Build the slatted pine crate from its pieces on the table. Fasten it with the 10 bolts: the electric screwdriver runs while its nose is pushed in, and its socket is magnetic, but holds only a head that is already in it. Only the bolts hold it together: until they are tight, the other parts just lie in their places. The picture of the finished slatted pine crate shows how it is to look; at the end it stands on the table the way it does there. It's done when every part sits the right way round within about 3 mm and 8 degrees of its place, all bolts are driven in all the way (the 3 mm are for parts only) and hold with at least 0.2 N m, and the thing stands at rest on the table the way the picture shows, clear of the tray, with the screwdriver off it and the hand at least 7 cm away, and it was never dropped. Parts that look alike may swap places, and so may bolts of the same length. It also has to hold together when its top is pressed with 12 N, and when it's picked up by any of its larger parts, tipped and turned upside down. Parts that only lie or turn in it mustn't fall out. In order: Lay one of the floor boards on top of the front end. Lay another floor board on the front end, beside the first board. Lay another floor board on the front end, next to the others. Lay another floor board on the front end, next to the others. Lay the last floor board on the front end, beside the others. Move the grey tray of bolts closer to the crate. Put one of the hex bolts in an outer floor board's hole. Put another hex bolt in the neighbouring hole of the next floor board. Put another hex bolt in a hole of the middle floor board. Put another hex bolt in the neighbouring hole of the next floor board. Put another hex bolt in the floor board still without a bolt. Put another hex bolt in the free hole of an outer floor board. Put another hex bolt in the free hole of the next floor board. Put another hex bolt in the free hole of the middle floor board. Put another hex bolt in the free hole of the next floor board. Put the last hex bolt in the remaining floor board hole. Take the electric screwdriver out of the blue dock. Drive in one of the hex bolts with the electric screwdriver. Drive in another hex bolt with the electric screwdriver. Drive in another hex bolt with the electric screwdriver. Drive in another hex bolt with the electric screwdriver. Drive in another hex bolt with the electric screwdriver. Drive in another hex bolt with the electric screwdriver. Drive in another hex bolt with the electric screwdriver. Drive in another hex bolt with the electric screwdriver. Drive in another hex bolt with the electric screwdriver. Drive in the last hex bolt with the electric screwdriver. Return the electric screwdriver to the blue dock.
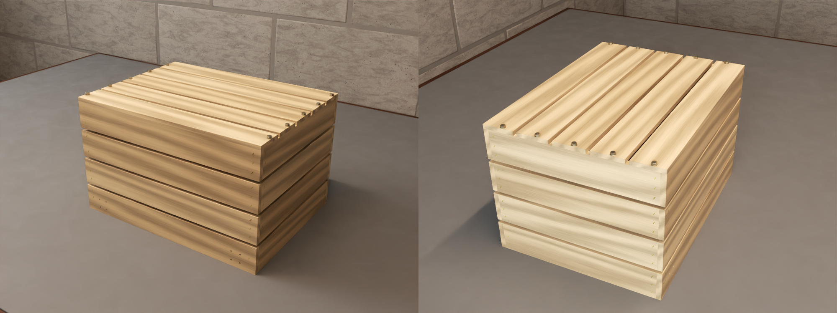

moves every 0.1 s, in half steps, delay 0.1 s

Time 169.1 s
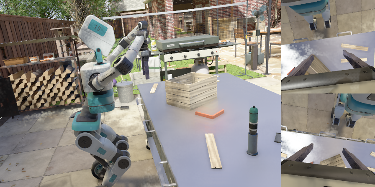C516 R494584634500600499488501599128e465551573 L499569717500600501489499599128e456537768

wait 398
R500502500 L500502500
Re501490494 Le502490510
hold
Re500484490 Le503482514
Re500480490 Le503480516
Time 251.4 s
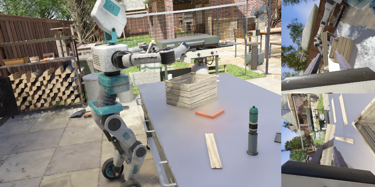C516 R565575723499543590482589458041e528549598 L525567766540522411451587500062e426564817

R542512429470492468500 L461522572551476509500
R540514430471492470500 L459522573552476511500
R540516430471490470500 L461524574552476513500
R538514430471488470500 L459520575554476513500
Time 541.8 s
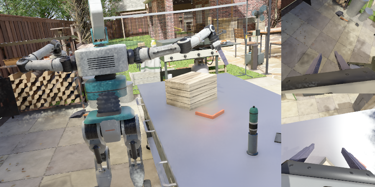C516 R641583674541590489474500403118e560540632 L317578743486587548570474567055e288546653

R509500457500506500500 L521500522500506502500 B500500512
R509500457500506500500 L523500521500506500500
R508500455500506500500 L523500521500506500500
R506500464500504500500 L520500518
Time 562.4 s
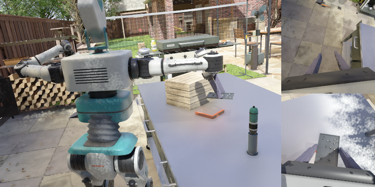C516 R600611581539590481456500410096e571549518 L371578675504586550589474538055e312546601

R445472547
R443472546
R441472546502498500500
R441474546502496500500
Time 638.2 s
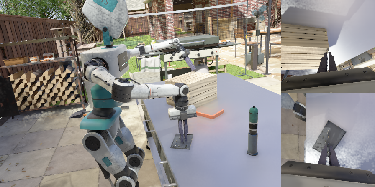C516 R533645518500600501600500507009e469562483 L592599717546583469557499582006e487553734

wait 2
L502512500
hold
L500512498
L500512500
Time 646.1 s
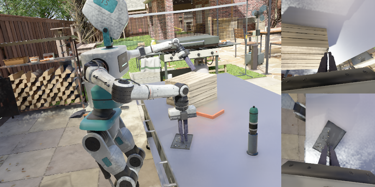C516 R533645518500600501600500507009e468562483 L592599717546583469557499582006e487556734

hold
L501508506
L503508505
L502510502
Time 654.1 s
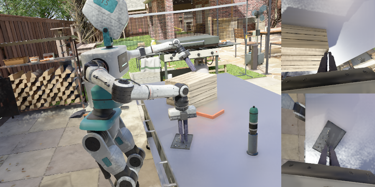C516 R533646518500600501600500505009e468563483 L592601717546584470557498582006e488556734

R500514498
R502512500
R502512500
R500508500
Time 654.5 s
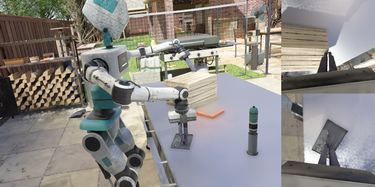C516 R533649518500600501600500504009e468564483 L592601717546584470557497582006e488556734

hold
hold
R500504500500500502491 L500500500500500500515
L500500500500500500506
hold
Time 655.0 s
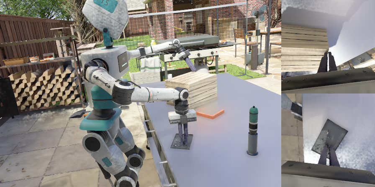C516 R533650518499600501600501504009e469564483 L592601717546584470557497582006e488556734

hold
hold
hold
hold
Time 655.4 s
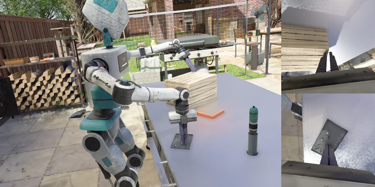C516 R533650518499600501600501504002e469564483 L592601717546584470557497582012e488556734

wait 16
R498496500 L502494500
R498478502500502500500 L501476494500502500500
R505458513507504496500 L495466477502508502500
R513446540521508491500 L483472444505520503500
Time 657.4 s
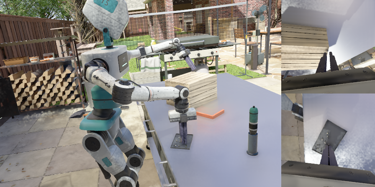C516 R533645519500600503600499502002e468563482 L592597715545584470559497580012e489555734

R523444567534512486500 L477482415507528505500
R529446584545516482500 L476488401507532505500
R531450593551518480500 L475490399507536505500
R530448598553518482500 L473490397505536505500
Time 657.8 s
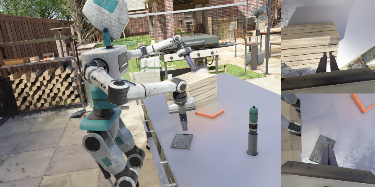C516 R538634534513595528599489491002e464563480 L587594697536587466574495567012e491555732

R532444595554518484500 L473488397503536505500
R531444593556516483500 L473488397503536505500
R531444593556514485500e485524499 L473488399503536505500
R531442593557514487500 L473488399503536503500
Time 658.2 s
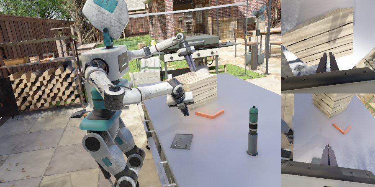C516 R545622555529574560595485473002e460567479 L581591674523589461590496543012e499556727

R529438594557512489500 L473490399500536502500
R528438590559510489500 L473490397498536502500
R530440588555508490500 L473488397499536504500
R531446583549508491500 L473486397497536503500
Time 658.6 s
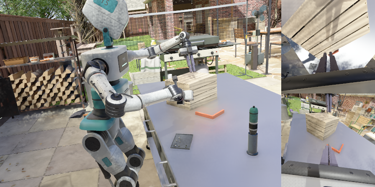C516 R551609575539540583591493460002e459576482 L575589652509590457599498517012e509557718

R530456579539506493500 L473488399497536503500
R528468570524504497500 L474488401495536503500
R525480558512502497500 L475488399494534501500
R517488541 L475490399494534501500
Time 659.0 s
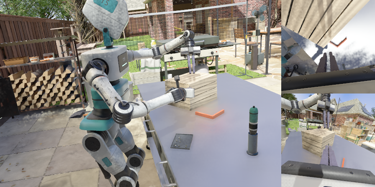C516 R558600592543517588590500456002e464588491 L570586629495588454599500489012e519556704

R512494526502500500500 L473490399492534502500
L472492402490534500500
L474502410492528500500
R500502500 L475516426494520499500
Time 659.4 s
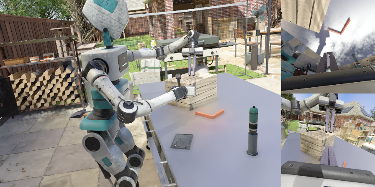C516 R560599596543515589590500456002e469589494 L564584608481586452593500464012e526556688

L480526445496514501500
L489528468
L494522483
hold
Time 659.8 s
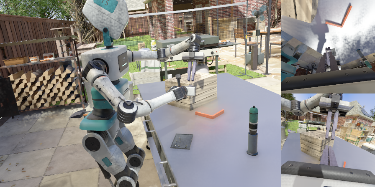C516 R560599596543516589590500456002e469589495 L560590597477585452590500456012e528558680

L500502498
hold
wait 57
L497506497
L494516491
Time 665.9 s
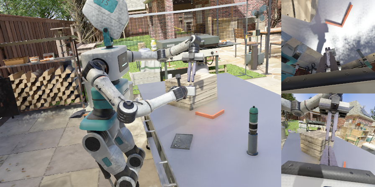C516 R560599596543516589590500456002e469589495 L560590596477585452590499456012e527559680

L496520491
L496516491
L497508495
hold
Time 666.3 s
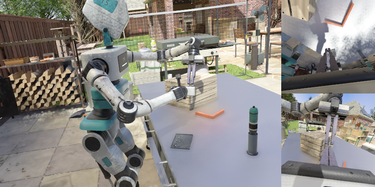C516 R560599596543516589590500456002e469589495 L559593595477585452590499456012e527560679

L500500500500500500488
hold
hold
hold
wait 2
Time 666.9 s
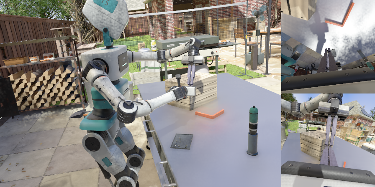C516 R560599596544516589590500456002e469589495 L559594594477585452590499456006e527561679

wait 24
R500500500500500500514
hold
hold
hold
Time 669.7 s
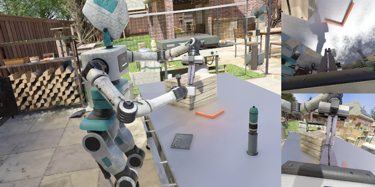C516 R560599596543516589590500456016e469589495 L558594594477585452590499456006e527561679

R497500495 L500496502
R489502478500502502500 L503478505500498500500
R482506463500504510500 L508466519502494500500
R475516454498506529500 L518472551504482499500
